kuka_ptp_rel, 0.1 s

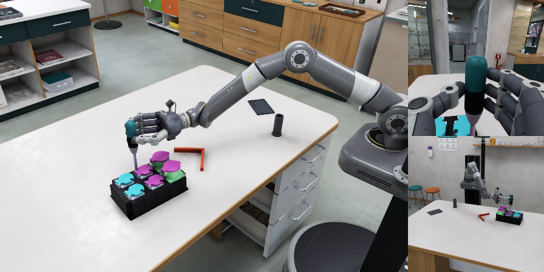R joints -23 60 17 74 107 56 -78, 702 628 235, 31 95 0, 95 -31 0, 30, tips 0 -29 175, 30 24 178, 0 24 178, -30 24 178. Torso joints 679. Base. Camera -129 1197 915, 55 -61 -57, -74 -67 1

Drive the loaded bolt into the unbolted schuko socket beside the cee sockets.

PTP_REL {A1 0.00, A2 -0.13, A3 0.06, A4 0.28, A5 0.17, A6 0.04, A7 -0.24}
GRIP(15.0)
